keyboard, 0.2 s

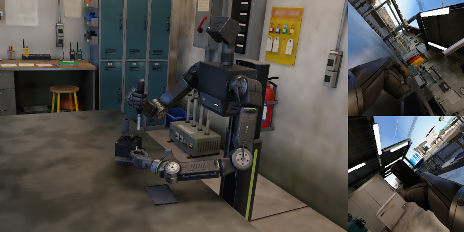R -79 326 1344, 79 -8 -61, -61 -15 -78, 0, tips 31 54 86, 16 29 61, 4 27 61, -7 24 58, -18 23 57. L -129 573 1385, -44 -19 88, 89 0 45, 0, tips 15 -34 90, 16 -45 91, 6 -38 53, -8 -36 47, -18 -35 43. Base. Camera 699, 2 28 96, 100 -6 0

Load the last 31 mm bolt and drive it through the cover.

R> a2 f10 w1 e1 L> r4 s1 k1 q4
